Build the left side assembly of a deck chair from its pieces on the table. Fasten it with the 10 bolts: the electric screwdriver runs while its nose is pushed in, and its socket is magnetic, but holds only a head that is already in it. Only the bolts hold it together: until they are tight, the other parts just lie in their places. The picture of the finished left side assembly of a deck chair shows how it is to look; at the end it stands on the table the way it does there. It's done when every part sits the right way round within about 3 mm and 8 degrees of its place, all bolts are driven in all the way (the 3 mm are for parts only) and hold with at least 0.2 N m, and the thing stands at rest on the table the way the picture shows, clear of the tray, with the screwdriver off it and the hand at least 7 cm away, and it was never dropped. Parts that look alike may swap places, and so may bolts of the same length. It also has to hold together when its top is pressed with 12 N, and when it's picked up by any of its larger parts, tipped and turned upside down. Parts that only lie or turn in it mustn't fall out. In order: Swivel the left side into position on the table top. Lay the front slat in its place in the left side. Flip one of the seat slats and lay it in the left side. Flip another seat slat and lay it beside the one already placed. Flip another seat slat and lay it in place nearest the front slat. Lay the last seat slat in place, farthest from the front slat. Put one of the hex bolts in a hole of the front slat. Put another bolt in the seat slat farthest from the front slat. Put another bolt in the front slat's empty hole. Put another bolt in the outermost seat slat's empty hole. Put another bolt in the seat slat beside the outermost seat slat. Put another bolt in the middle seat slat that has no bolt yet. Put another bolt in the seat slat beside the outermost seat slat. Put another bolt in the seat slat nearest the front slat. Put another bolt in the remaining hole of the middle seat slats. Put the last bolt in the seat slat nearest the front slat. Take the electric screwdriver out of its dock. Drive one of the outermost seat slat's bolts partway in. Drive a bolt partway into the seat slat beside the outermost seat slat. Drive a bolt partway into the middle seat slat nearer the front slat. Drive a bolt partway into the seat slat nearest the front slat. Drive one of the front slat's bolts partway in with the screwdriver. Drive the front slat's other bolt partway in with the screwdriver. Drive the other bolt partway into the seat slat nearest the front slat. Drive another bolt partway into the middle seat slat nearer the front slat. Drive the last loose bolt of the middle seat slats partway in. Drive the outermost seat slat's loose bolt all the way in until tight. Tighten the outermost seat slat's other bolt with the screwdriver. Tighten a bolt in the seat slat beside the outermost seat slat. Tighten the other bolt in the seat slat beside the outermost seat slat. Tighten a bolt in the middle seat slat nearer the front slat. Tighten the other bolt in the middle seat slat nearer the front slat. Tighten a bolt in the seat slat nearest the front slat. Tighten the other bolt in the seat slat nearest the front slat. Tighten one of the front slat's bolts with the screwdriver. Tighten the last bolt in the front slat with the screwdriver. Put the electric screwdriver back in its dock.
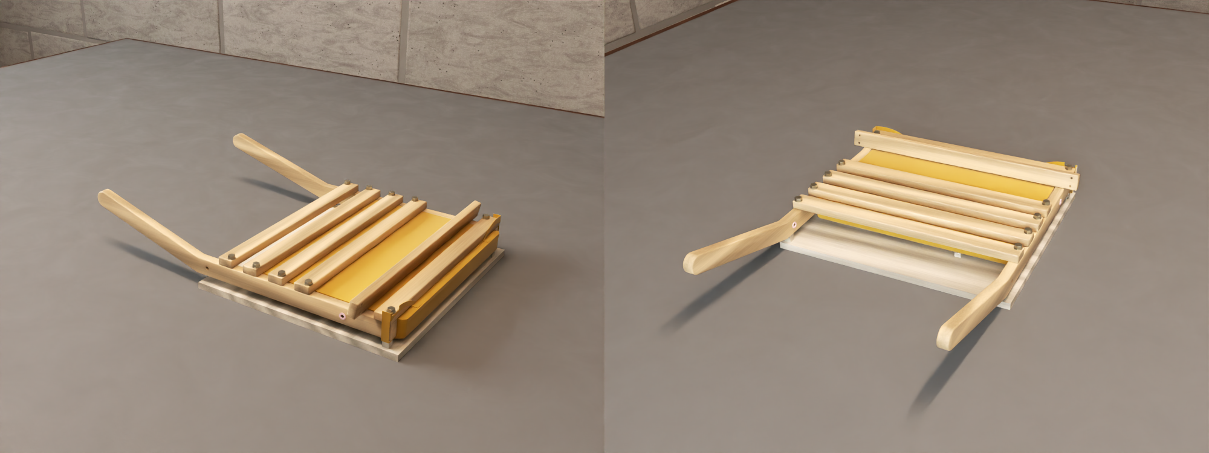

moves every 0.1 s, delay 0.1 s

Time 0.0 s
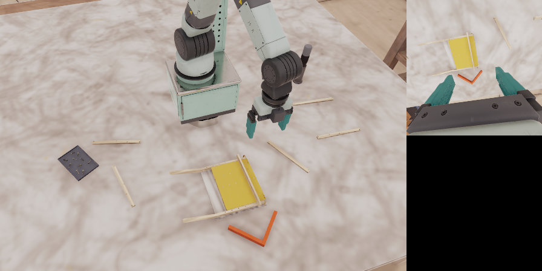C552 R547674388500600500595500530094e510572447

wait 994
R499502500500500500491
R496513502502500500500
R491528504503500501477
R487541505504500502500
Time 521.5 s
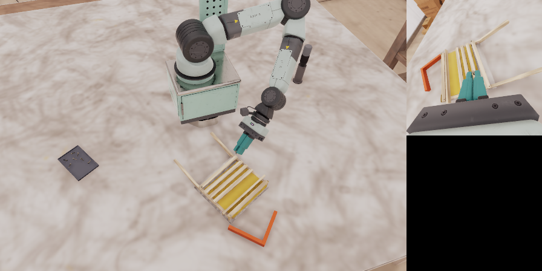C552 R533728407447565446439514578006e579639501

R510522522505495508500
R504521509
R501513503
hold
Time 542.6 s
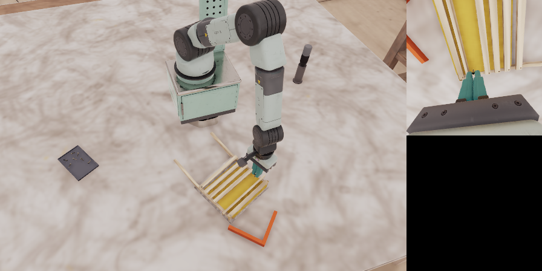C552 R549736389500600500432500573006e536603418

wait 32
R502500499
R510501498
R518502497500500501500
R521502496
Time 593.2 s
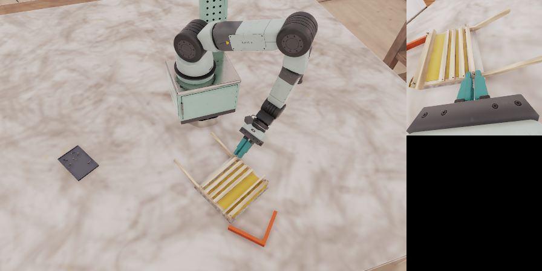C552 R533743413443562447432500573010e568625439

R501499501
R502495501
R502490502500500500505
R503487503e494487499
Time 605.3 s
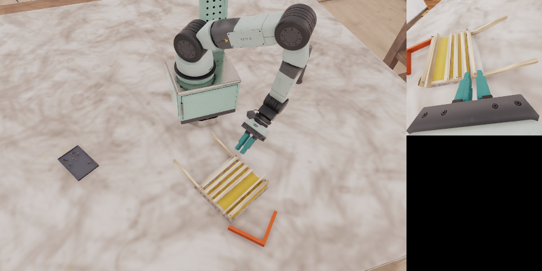C552 R535737414443563447432500573015e566619440

R496483494500502499500
R491477488499506496500
R484480480499511492500
R479484474498514490500
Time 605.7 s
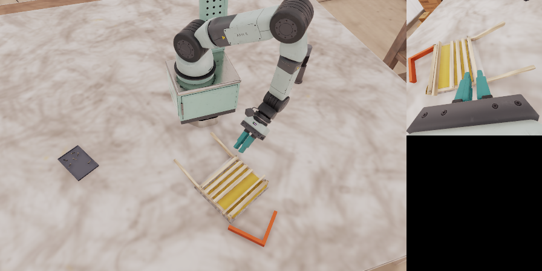C552 R532730410443565450437504577015e561612438

R477484472498515490500
R476484472498515491500
R475486472498515491500
R474488473498515490500
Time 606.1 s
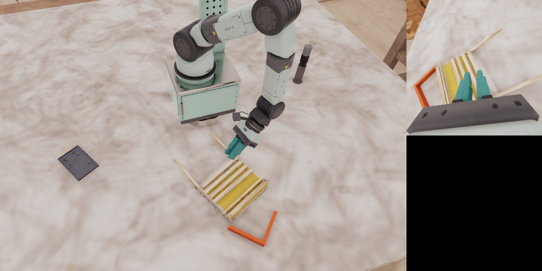C552 R522723398442572461457514589015e547602430

R473490475497515490500
R474492479497513491500
R478494484498511492500
R479495486499511492500
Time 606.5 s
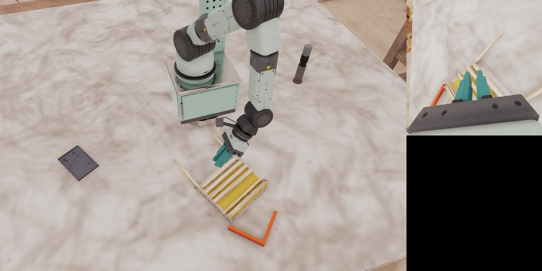C552 R509719387447580471482523596015e531594424

R476495484498512492500
R470495482497513492500
R467496482497514490500
R466497483497514490500
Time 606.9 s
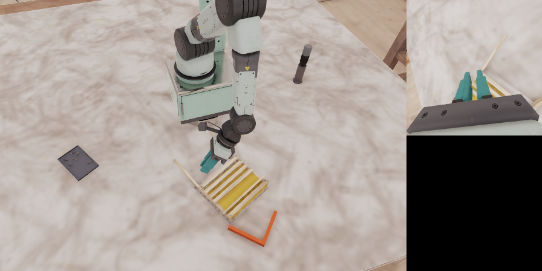C552 R499717380452585478502526596015e522591421

R465497484497515490500
R468498487497513491500
R472498491497511493500
R473499493497510494503
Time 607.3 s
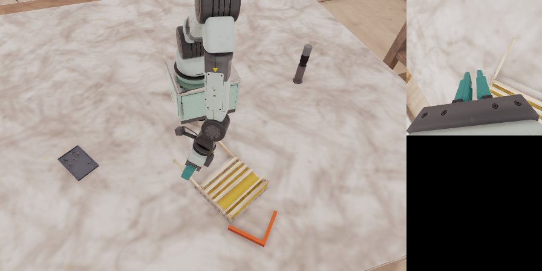C552 R484716374460590483525529592015e508589418

R467499492496512492500
R463500492495513491500
R460500494495514491496
R459501496495515491500
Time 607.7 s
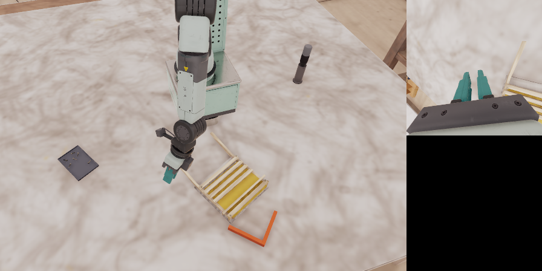C552 R469716371469594484546530584018e495589417

R460501497495514491500
R463502499495513492500
R469502500495511494500
R472503501496509494500
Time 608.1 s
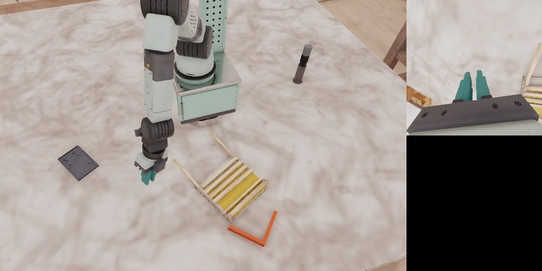C552 R452717370477596482566528570014e477589418

R466505502495511493500
R459506504494514493500
R455506507493515492500
R455507509493514492500
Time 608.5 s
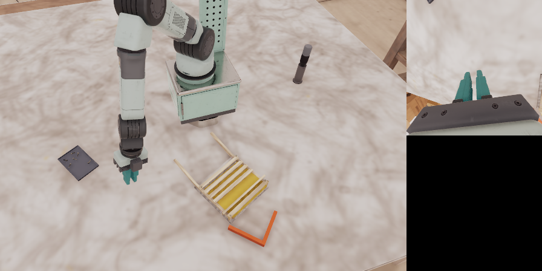C552 R437719371484596478580526554014e462591421

R455508510493514493500
R461507509494513494500
R470506509495510495500
R473506510495509496500
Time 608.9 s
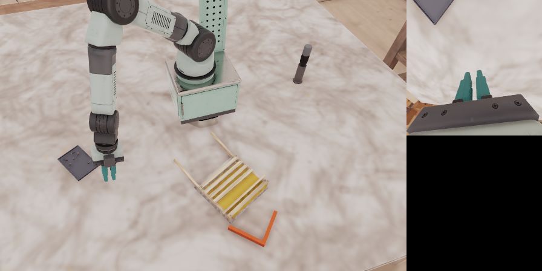C552 R419722375489595472592521534014e442596430

R468507512494511496500
R461509515493514495500
R456512520493515494500
R455514523493515494500
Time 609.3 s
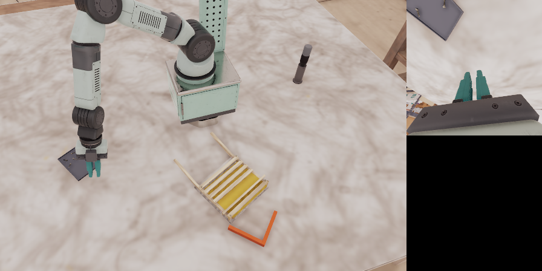C552 R401727382490593465598515512014e425604444

R455514527493515495500
R458514528493514495500
R460516528493514495500
R461517528493514496500
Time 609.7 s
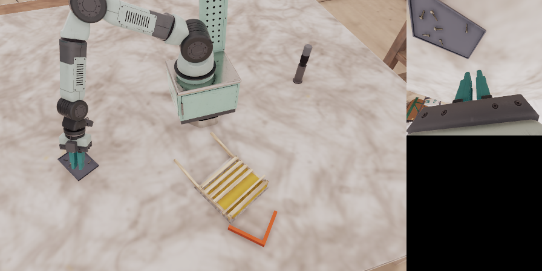C552 R384732392489590458599508491014e414612458

R460517529493514496500
R467519525494512496500
R480524515497507497500
R493520505499502499500
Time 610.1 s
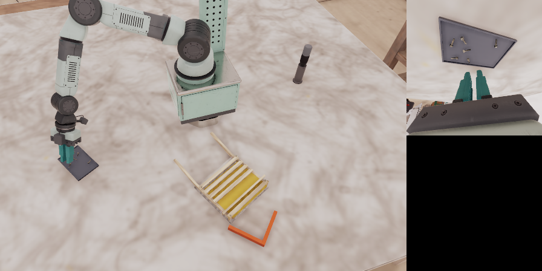C552 R368742404486587452596500472014e404629477

R498511502
hold
hold
hold
hold
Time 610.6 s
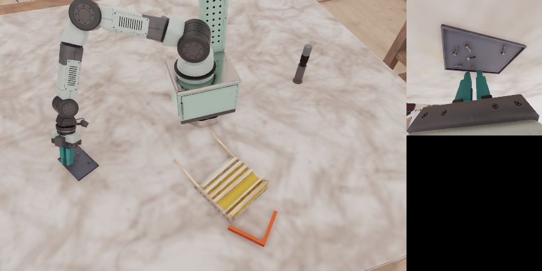C552 R367745404486587452596500471014e403631477

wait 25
R500501500
R499505499500501500500
R499508499
R499508500
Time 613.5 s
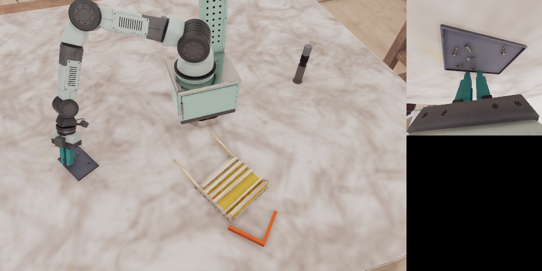C552 R367746404486587452596500471014e403632476

R499505500
R500504500
R501503500
R500502500
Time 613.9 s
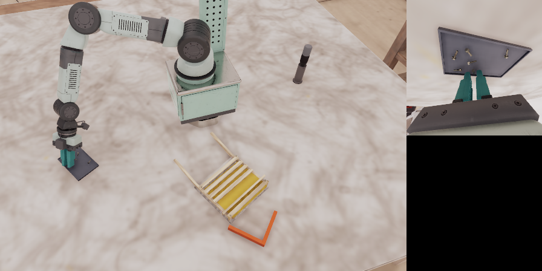C552 R367749404486587452596500471014e403634476

R500501500
hold
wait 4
R500500500500500500495
hold
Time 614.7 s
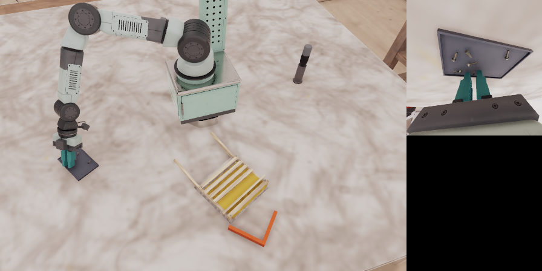C552 R367749404486587452596500471014e403635476

hold
R500500500500500500497
hold
hold
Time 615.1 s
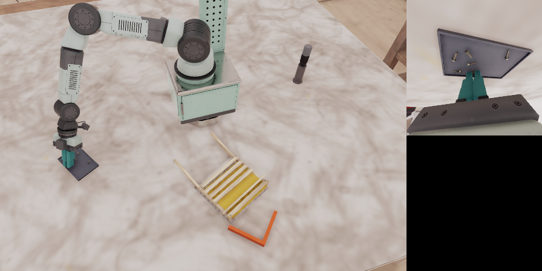C552 R367749404486587452596500471006e403635476

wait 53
R500499500
R501489500
R503479500
R516478495504501497500
R532483490508503492500
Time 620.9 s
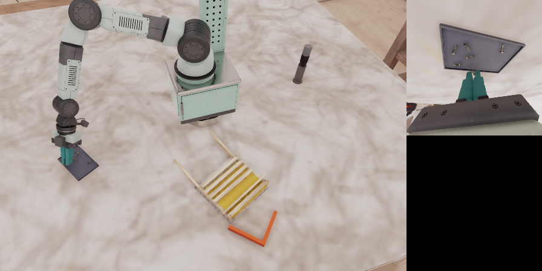C552 R370742403487588455595499470006e405627474

R542489487510504490500
R547494487511504490500
R549496485512504489500
R548497485512504489500e517487463
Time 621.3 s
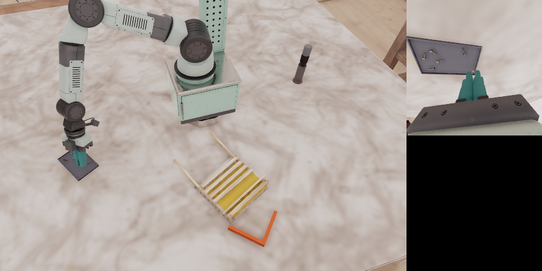C552 R387739399497595468593491464006e411617461

R549497485513504489500
R550496486513504490500
R550496486513504490500
R549496486513504490500
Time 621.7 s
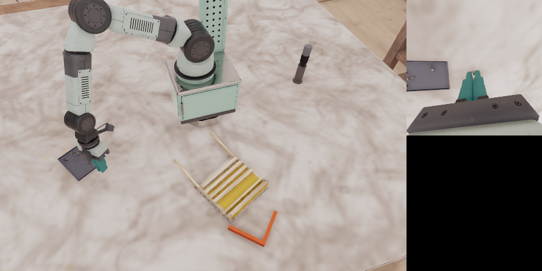C552 R409737392511598486588484456006e419612444

R548497487512504491500
R549497486513504491500e515504473
R547497486513504491500
R546498486513504491500
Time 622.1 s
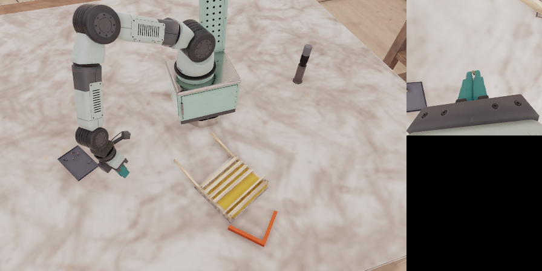C552 R433736386526596507582482445006e429613428

R548498485514504491500
R548498485514504492500
R548498487513504492500
R548497488513503492500
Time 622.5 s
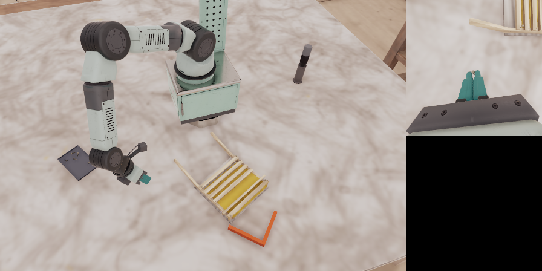C552 R455735379538589525576485437006e436618416

R548497487514503493500
R551497486515504493500e517523475
R549498486514504493500
R548498486514503493500
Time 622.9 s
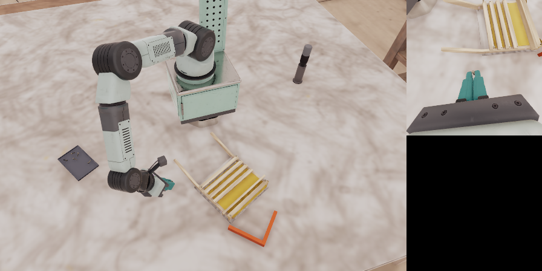C552 R474733374548579539572491431006e443625407

R547497487514503493500
R545499487514503493500
R531508491509502495500
R515517496504501498500
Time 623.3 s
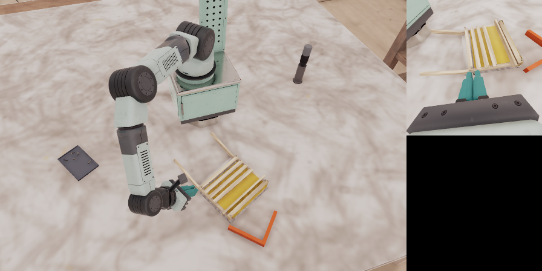C552 R494733368557564552568499427006e452637397

R504513498
R501505499
R499501500500500500500
hold
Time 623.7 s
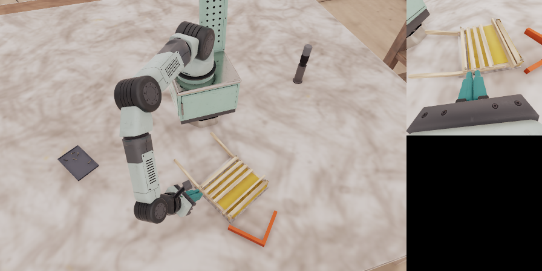C552 R496737368557562553568500427006e455644395

hold
R500500500
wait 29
R505501504
R513503509
R515505510
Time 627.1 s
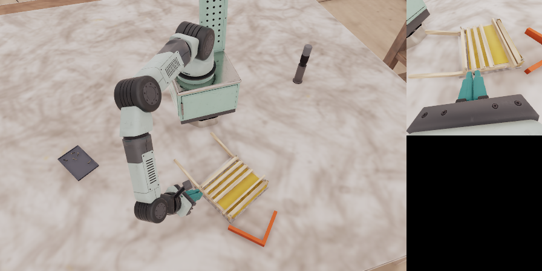C552 R498738369557562553568500427006e455643395

R510507507
R504507503
R501507501
R500506500
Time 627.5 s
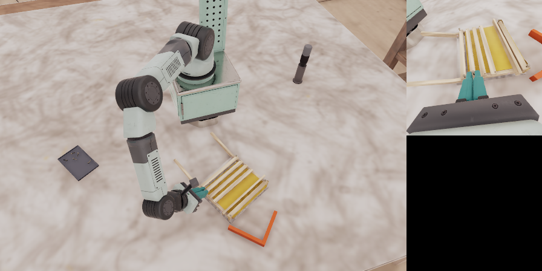C552 R501740372557562553568500427006e456644395

hold
R500502500
hold
R500502500
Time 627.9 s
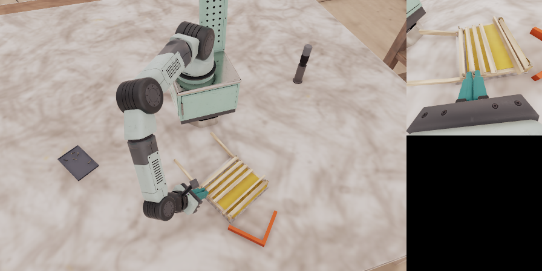C552 R501742372557562553568500427006e456645394

R500502500
hold
hold
hold
hold
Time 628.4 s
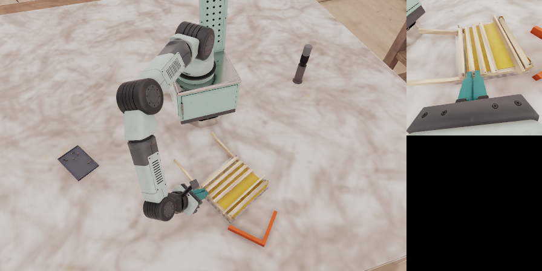C552 R501743372557562553568500427006e456646394

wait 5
R500501499
hold
R500501500
R500501500500500500504
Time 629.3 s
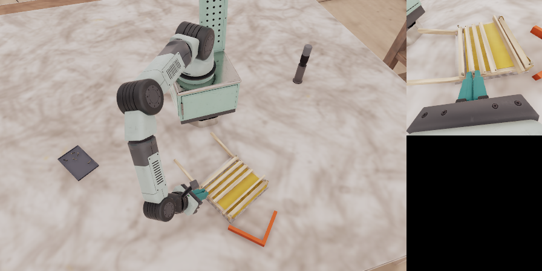C552 R501743371557562553568500427006e456646394

hold
hold
hold
R500498500
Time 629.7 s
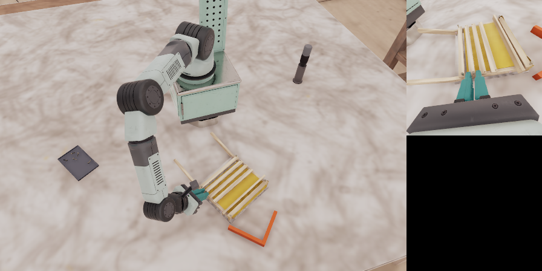C552 R501743371557562553568500427010e456646394

R499495499
R498491498500500500505
R497487497
R496487497
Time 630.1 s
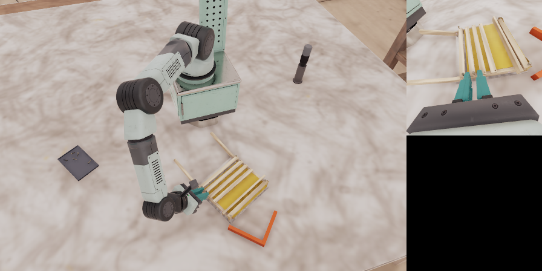C552 R501740371557562553568500427015e456643395

R498493499
hold
R500500500
hold
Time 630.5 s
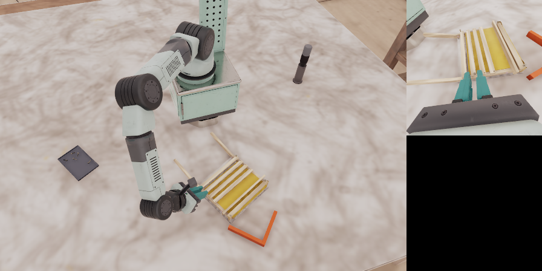C552 R500738370557562553568500427015e456642395

hold
hold
hold
hold
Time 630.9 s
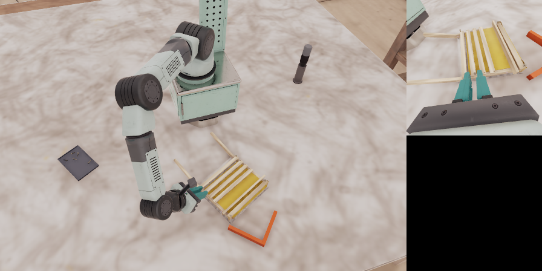C552 R500738370557562553568500427015e456642395

hold
hold
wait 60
R500499500
R496492501500500501500
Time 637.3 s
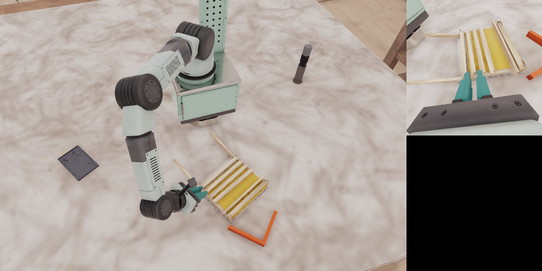C552 R500738370557562553568500427015e456642395

R490483503500501503500e493482507
R475486507500503508500
R459496512501504514500
R450502515501505517500
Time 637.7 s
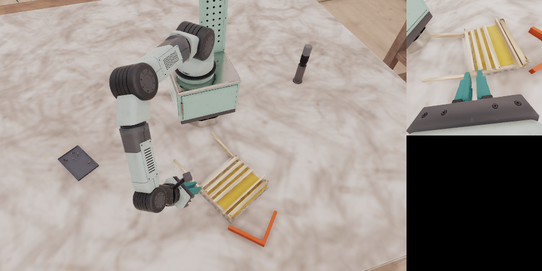C552 R492733373553567552565506425015e453635397

R446503514500506518500
R446503514500506517500
R447502515500506517503
R446503516499507517500e493483512
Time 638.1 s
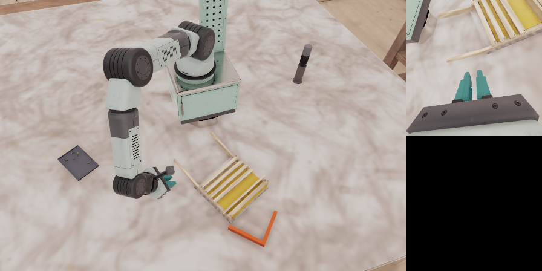C552 R468734379538579548554523419015e451625402

R448504515498507517497
R449504515498507517500
R450503514498507517495
R448504515498508517500
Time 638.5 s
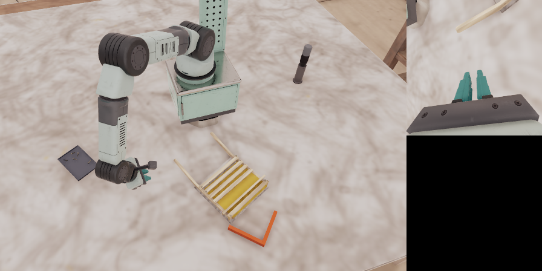C552 R445736386522588542538532413013e449619407

R449503515497508517500
R450502514496508516500
R449501514496508516500e495495506
R449501515496508516500
